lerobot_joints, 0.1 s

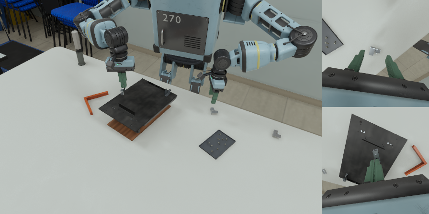R joints 80 33 -67 99 -109 95 43, 492 -139 217, 8 10 -99, 30 -95 -7, 0. L joints 87 58 -105 131 -116 74 8, 300 232 109, -1 -2 -100, -94 -34 2, 56. Torso joints 492. Base. Camera 1220 262 826, -71 -22 -67, -32 95 3
{"right_j1.pos": 80.3, "right_j2.pos": 32.7, "right_j3.pos": -66.9, "right_j4.pos": 99.0, "right_j5.pos": -109.4, "right_j6.pos": 95.0, "right_j7.pos": 43.0, "right_grip.pos": 0, "left_j1.pos": 86.9, "left_j2.pos": 58.1, "left_j3.pos": -104.6, "left_j4.pos": 131.5, "left_j5.pos": -115.6, "left_j6.pos": 74.0, "left_j7.pos": 8.0, "left_grip.pos": 51, "t1.pos": 491.9, "forward.pos": 0.0, "left.pos": 0.0, "turn_left.pos": 0.0}

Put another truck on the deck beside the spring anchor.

{"right_j1.pos": 80.0, "right_j2.pos": 32.2, "right_j3.pos": -66.2, "right_j4.pos": 93.0, "right_j5.pos": -110.3, "right_j6.pos": 97.2, "right_j7.pos": 55.3, "right_grip.pos": 0, "left_j1.pos": 84.4, "left_j2.pos": 58.5, "left_j3.pos": -106.6, "left_j4.pos": 130.8, "left_j5.pos": -120.4, "left_j6.pos": 72.6, "left_j7.pos": 5.2, "left_grip.pos": 51, "t1.pos": 492.0, "forward.pos": 0.0, "left.pos": 0.0, "turn_left.pos": 0.0}
